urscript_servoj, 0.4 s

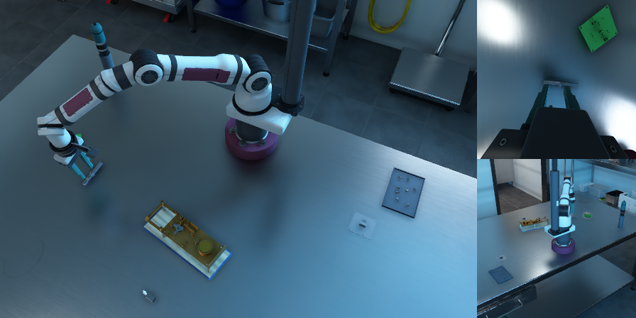R joints 44 62 57 -28 77 26, 359 -377 52, -13 -2 -99, -99 -3 13, 30. Camera 804 348 1128, -52 -25 -82, -44 90 0
servoj([0.7595, 1.0861, 0.9936, -0.4963, 1.3481, 0.4556])
rq_move(159)

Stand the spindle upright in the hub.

servoj([0.7403, 1.1373, 0.9119, -0.5635, 1.4312, 1.0353])
